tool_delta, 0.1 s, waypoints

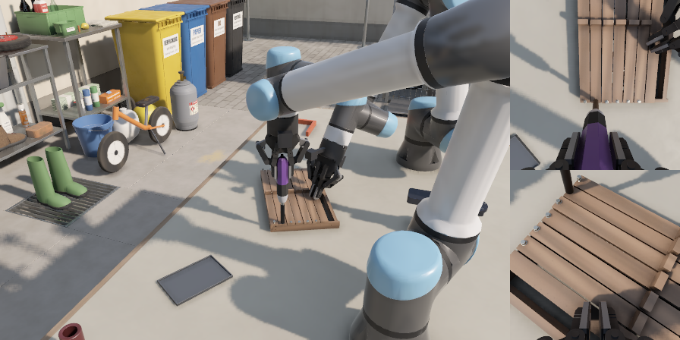R 169 641 1080, -35 90 -27, -61 0 79, 9. L 60 506 958, 1 100 -1, 100 -1 8, 29. Camera 1454, -1 47 88, 100 2 0

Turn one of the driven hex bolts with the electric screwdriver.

R496499508500498501502 L499500505500501500490
